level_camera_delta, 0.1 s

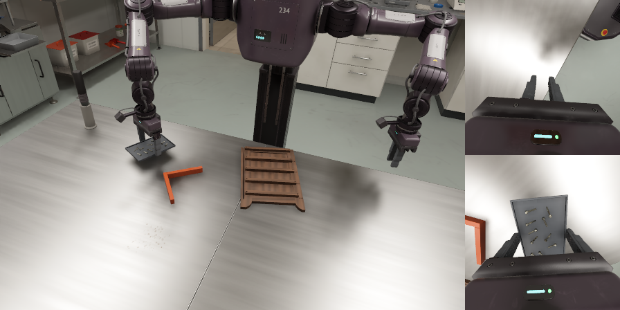R -264 686 949, 0 100 1, -67 -1 74, 96. L 557 643 851, 0 100 -1, 3 1 100, 24. Base. Camera 1490, 3 60 80, 100 -4 0

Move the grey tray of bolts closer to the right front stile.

R539498510500514500490 L500499500500500500500 B500500500
